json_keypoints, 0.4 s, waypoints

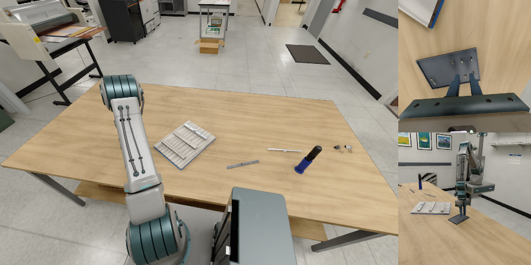R 423 -414 36, 14 3 -99, -13 99 1, 22. Base. Head -80 47. Camera -63 71 786, 12 -67 -73, -98 -17 0
{"arm": {"points": [407.0, -418.2, 155.1, 426.0, -435.4, 36.0, 420.7, -393.6, 36.6]}, "base": [0.0, 0.0, 0.000], "head": [-1.395, 0.816]}

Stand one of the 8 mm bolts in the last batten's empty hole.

{"arm": {"points": [406.0, -418.2, 155.0, 427.0, -434.6, 36.1, 419.9, -393.1, 36.6]}, "base": [0.2, 0.0, 0.001], "head": [-1.389, 0.816]}
